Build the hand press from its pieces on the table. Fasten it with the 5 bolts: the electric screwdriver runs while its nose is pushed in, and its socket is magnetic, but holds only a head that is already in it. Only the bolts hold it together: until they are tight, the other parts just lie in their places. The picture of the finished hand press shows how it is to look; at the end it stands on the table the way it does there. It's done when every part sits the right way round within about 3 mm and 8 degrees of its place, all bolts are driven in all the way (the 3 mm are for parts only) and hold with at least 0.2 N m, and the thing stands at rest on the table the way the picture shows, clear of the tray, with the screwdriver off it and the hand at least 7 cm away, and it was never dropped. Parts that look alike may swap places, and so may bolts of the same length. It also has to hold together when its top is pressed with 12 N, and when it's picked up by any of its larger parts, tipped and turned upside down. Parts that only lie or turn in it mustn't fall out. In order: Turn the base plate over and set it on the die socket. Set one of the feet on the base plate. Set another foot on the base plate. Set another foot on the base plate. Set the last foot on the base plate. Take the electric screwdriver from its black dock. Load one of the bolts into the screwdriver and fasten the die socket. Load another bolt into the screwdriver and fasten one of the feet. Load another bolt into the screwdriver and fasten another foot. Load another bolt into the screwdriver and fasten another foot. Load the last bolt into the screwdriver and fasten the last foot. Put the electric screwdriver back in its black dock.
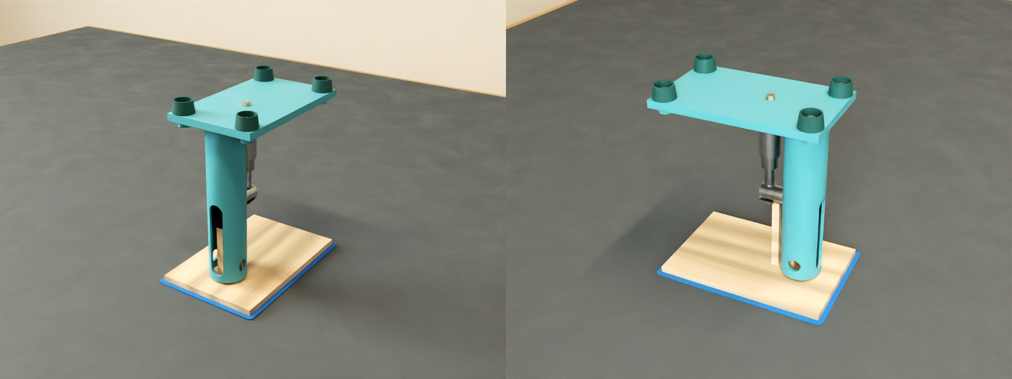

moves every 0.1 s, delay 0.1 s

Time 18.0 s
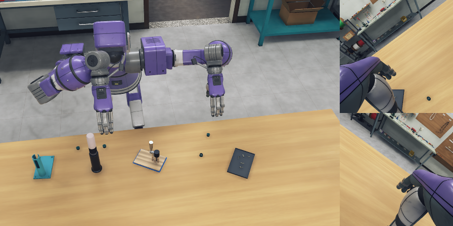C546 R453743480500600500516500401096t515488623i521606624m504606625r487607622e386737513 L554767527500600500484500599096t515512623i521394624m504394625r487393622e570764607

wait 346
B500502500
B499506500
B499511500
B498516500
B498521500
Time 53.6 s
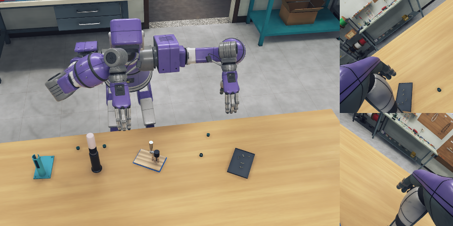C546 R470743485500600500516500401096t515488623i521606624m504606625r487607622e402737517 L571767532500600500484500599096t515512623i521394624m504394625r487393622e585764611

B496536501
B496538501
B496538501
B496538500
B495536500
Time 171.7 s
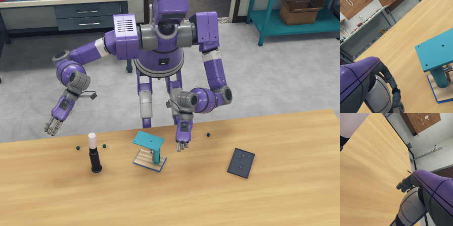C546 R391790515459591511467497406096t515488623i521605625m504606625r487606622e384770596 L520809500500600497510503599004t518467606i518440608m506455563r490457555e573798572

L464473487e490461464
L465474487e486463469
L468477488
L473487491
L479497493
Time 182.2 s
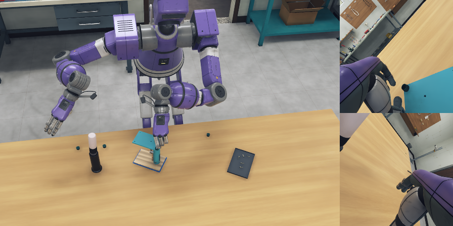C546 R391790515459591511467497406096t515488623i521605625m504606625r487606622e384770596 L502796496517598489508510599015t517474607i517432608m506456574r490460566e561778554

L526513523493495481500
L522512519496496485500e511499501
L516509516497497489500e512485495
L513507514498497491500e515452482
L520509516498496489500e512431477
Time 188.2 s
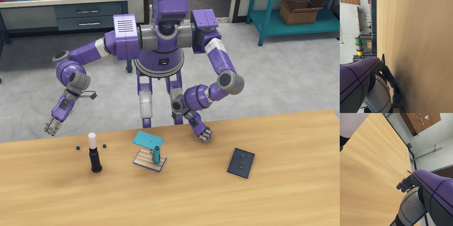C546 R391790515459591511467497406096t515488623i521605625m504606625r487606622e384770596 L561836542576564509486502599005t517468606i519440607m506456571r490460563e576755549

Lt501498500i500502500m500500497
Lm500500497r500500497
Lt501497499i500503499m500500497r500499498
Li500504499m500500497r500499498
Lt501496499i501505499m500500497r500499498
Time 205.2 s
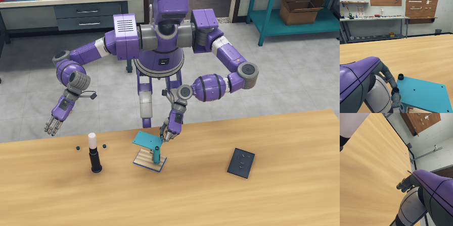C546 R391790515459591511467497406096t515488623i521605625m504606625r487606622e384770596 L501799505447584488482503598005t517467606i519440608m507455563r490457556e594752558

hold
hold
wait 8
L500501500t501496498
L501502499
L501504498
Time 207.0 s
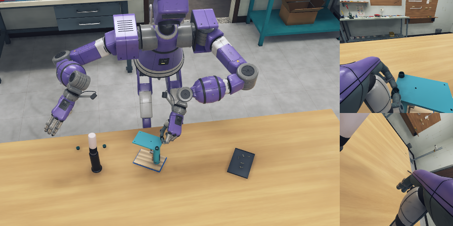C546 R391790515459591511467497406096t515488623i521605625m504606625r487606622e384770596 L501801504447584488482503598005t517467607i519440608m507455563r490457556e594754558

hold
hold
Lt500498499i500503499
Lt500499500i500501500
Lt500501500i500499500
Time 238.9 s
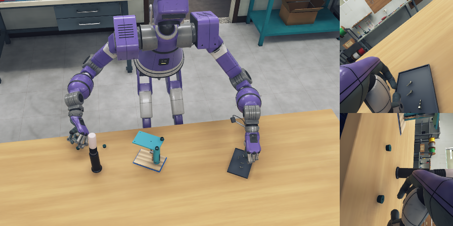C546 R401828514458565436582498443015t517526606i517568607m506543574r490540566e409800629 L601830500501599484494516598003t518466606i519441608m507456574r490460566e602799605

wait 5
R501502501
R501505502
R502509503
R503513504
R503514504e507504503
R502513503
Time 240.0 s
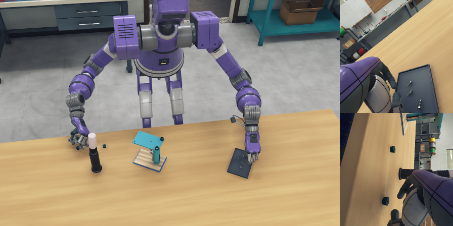C546 R402831515458564436582498443015t517526606i517568607m506543574r490540566e411800630 L601830500501599484494516598003t518466606i519441608m507456574r490460566e602799605

R501510501
R500507500
hold
hold
hold
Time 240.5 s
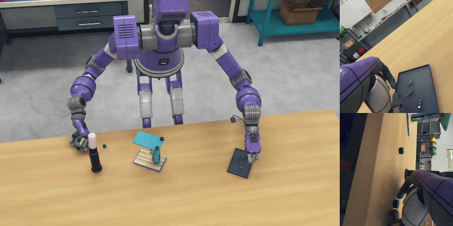C546 R402836516458564436582498443015t517526606i517568607m506543574r490540566e412801631 L601830500501599484494516598003t518466606i519441608m507456574r490460566e602799605

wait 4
R500501500
Rt500504500i500496500
Rt500505500i500495500
Ri501495500
hold
Rt500498500i500499500
Rt500501499i500497499m500500498r500500498
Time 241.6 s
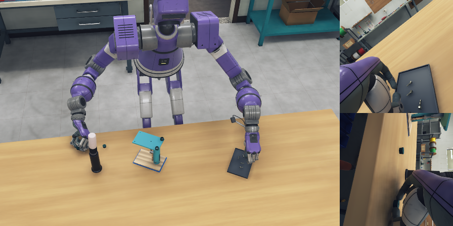C546 R402836516458565436582498443008t517530606i518563608m506543574r490540566e412801631 L601830500501599484494516598003t518466606i519441608m507456574r490460566e602799605

Rt501503498i501495498m500500497r500500497
R500501500m500500497r500500497
Rt501502499m500500497r500500497
R500501500t500503500i500497500m500500497r500500497
Rm500500497r500500497
Rt500503500i500496499m500500497r500500497
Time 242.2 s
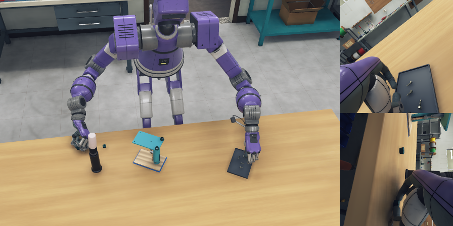C546 R402836516458564436582498443004t517532605i519560607m506543569r490540562e412801631 L601830500501599484494516598003t518466606i519441608m507456574r490460566e602799605

Rt501503499i501495498m500500497r500501497
Rm500500497
Rt501503499m500500497r500501498
Rm500501498r500501498
hold
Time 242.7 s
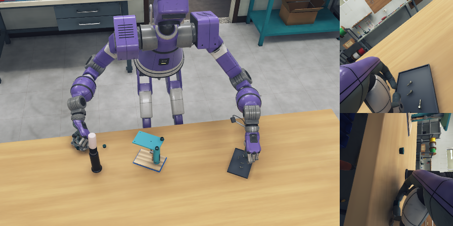C546 R402836516458564436582498443003t517533606i518560607m506544564r490541557e412801631 L601830500501599484494516598003t518466606i519441608m507456574r490460566e602799605

Rm500501499r500501499
Rr500501500
Re453456500
hold
hold
hold
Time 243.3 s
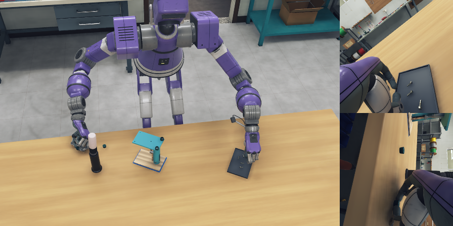C546 R402836516458564436582498443004t517533606i519560607m506545563r490543556e401791631 L600830500501599484494516598003t518466606i519441608m507456574r490460566e602799605

hold
L500500500
hold
R500500500
R500498500502500498500
R500495500506500496500
R500494499511499492500
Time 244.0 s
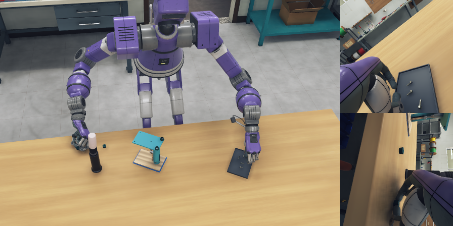C546 R402836516459566437582497443004t517533606i519560607m506545563r490543556e400790631 L601830500501599484494516598003t518466606i519441608m507456574r490460566e602799605

R500496499516500488500
R499498499520500486500
R499498499521500485500e482484471
R499498499522500484500
R500499499522500484500
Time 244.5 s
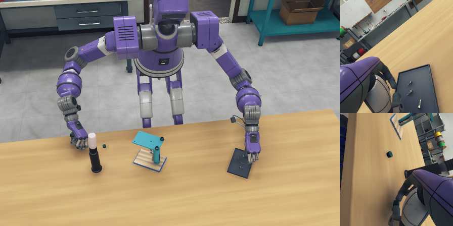C546 R403835516476589460582497443004t518533606i519559607m506545563r490543556e391782620 L601830500501599484494516598003t518466606i519441608m507456574r490460566e602799605

R500500498521500485500
R499500498521500485500
R499501499521500485500
R499502499521500484500
R499503500521500485500
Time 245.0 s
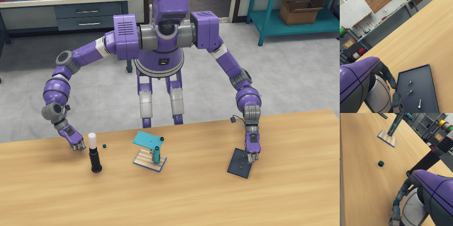C546 R403836517504600499581496442004t518533606i519559607m506545563r490543556e386775601 L601830500501599484494516598003t518466606i519441608m507456574r490460566e602799605

R499503499521500485500
R499503499519500486500
R500504499515500489500
R500504500511500493500
R501503500506500497500
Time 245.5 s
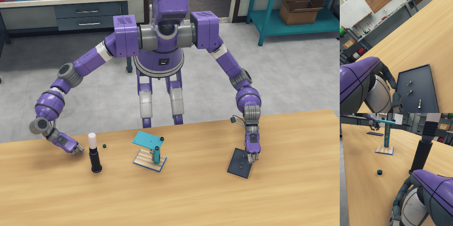C546 R404837518530590533580496440004t518533606i519559607m506545563r490543556e393779581 L601830500501599484494516598003t518466606i519441608m507456574r490460566e602799605

Rt500502499i500497499
R500502500501500500500t500501500i500499500
R500502500t500499500i500501500
Rt500498500i500501500
Rt500497500i500502500
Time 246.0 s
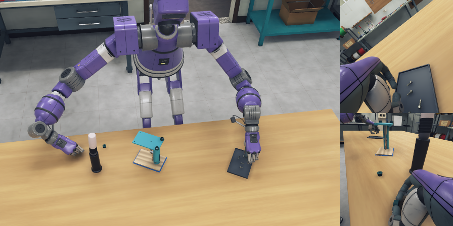C546 R404837519533586538580496440005t518533606i518560608m506545563r490543556e395780576 L601830500501599484494516598003t518466606i519441608m507456574r490460566e602799605

Rt500497500i500503500
Rt499493501i499507500m500499504r500499503
Rt499493501m500499506r500498506
Rt499493501m500500506r500498507
Rt499495501m500500506r500499505
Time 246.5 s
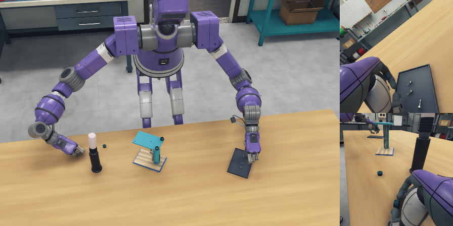C546 R404838519532587538580497440014t518527606i518567607m506544566r490542559e395780577 L601830500501599484494516598003t518466606i519441608m507456574r490460566e602799605

Rm500500505r500500504
Rm500500504
Rt498499500r500500502
hold
Rt498500501
hold
Rt498500501
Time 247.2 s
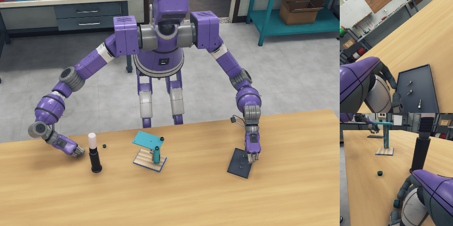C546 R404837519532587538580497440017t517524606i517568607m506544574r490540566e395780577 L601830500501599484494516598003t518466606i519441608m507456574r490460566e602799605

R500499500498500501500t498500501
R500496501496500503500
R500492502491500506500t499501500
R500490502487500509500t501502499
R501491501483500511500
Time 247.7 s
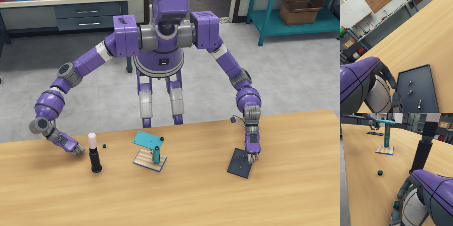C546 R404835519526592530580497440017t516525607i517568607m506544574r490540566e391778582 L601830500501599484494516598003t518466606i519441608m507456574r490460566e602799605

R502494500481500513500t501501500
R502495500481500513500
R501496500480500514500
R500497500480500514500
R499497500480500514500
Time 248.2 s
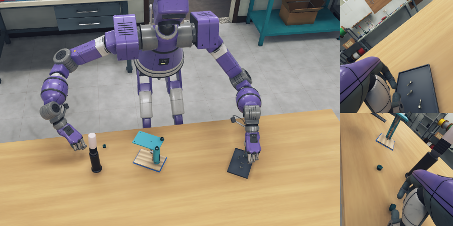C546 R404833517501600495581497442015t517526607i517568607m506544574r490540566e384771601 L601830500501599484494516598003t518466606i519441608m507456574r490460566e602799605

R499497500481500514500
R499497500480500514500
R499497499480500514500
R500498499480500515500
R500498499481500514500
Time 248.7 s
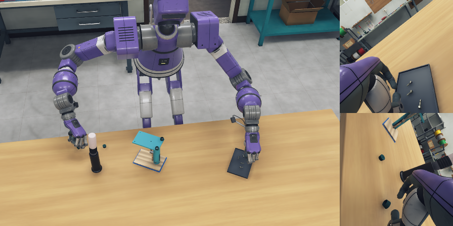C546 R402830516475588460582497443015t517526607i517568607m506544574r490540566e388777618 L601830500501599484494516598003t518466606i519441608m507456574r490460566e602799605

R499498500481500514500
R500499499482500513500
R500500499483500512500
R500500499487500509500
R500500500492500506500
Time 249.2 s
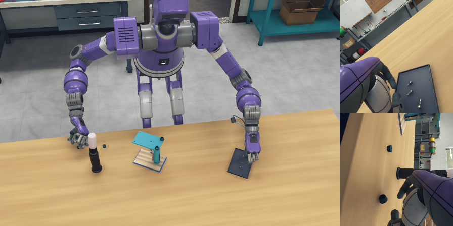C546 R401829514457562435582498443015t517526607i517568607m506544574r490540566e396786630 L601830500501599484494516598003t518466606i519441608m507456574r490460566e602799605

R500500500496500503500
R500500500
hold
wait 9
R501502501500499500500
R502505503
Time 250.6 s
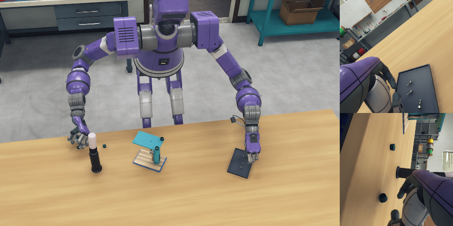C546 R401828514455557432583498444015t517526607i517568607m506544574r490540566e399788632 L601830500501599484494516598003t518466606i519441608m507456574r490460566e602799605

R503509505500499500500
R504513505500498500500
R503514504500498500500
R502513503
R501509502
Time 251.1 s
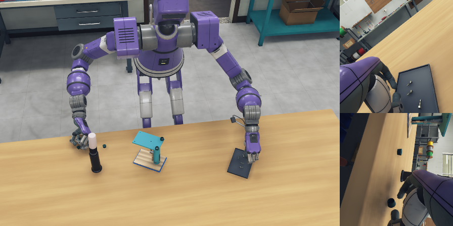C546 R403833516457557430584498446015t517526607i517568607m506544574r490540566e397786632 L601830500501599484494516598003t518466606i519441608m507456574r490460566e602799605

R501506501
R500503500
hold
Rt501500500
hold
Rt502500500
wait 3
Rt501505500i500495500
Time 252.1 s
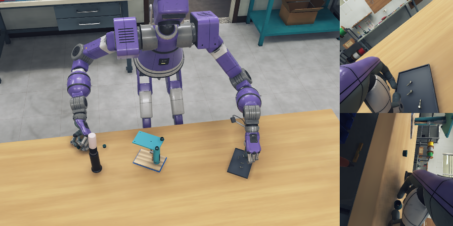C546 R403836517457557430584498446015t516526606i517568607m506544574r490540566e397786632 L601830500501599484494516598003t518466606i519441608m507456574r490460566e602799605

hold
Ri500495500
Ri500498500
R500500500
Rt501499500i500498499r500500499
Rt501502499i501495498m500500497r500500497
R500501500i501495498
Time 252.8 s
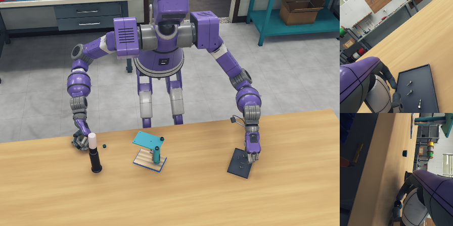C546 R403836517457557430584498446008t517531606i518563608m506544574r490541566e397786632 L601830500501599484494516598003t518466606i519441608m507456574r490460566e602799605

Rt501503499i501496499m500500497r500500497
Rt501503499i500496499m500500497r500500497
Rm500500497
Rt501503499m500500497r500500497
Rm500500497
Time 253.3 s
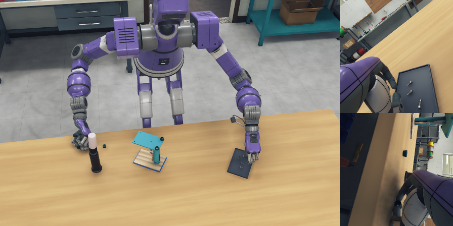C546 R403836517457557430584498446005t517532606i518560607m507544569r490541561e397786632 L601830500501599484494516598003t518466606i519441608m507456574r490460566e602799605

Ri501495498m500500497r500501497
Rm500500497r500501497
Rm500500497
Rm500501498r500501498
Re484481491
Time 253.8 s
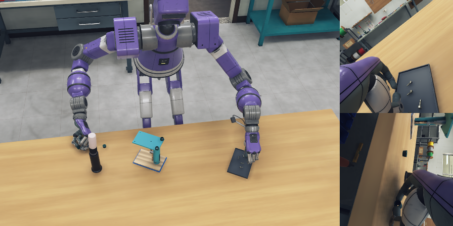C546 R403836517457557430584498446004t517533606i518560607m507544564r490542557e397786632 L601830500501599484494516598003t518466606i519441608m507456574r490460566e602799605

Rr500501499
hold
R500501500
hold
hold
R500497500
